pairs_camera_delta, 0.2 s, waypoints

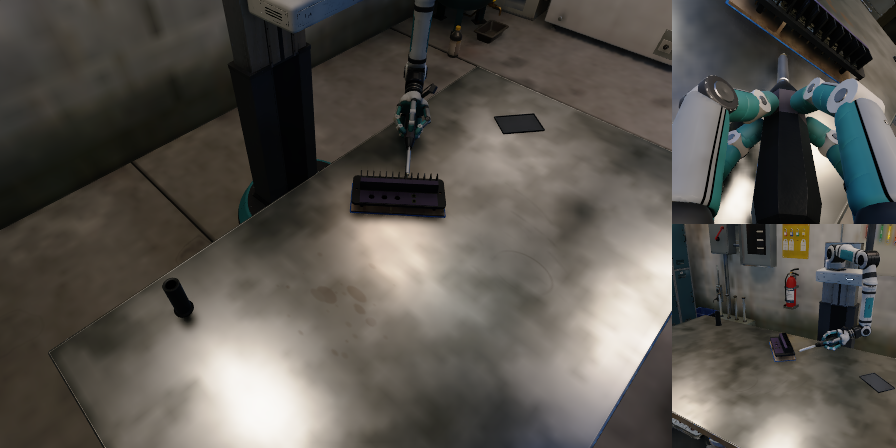R 244 -303 1459, -14 91 -38, -92 2 38, 26, tips 0 -20 144, 21 -6 145, 12 17 145, -13 18 145, -21 -7 145. Base. Camera 973, -1 -65 -76

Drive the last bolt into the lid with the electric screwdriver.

position x=-1 y=+7 z=-8 grip=-15 thumb thumb_x=+0 thumb_y=+25 thumb_z=-18 index index_x=-40 index_y=+11 index_z=-35 middle middle_x=-27 middle_y=-28 middle_z=-28 ring ring_x=+30 ring_y=-27 ring_z=-32 little little_x=+39 little_y=+6 little_z=-31
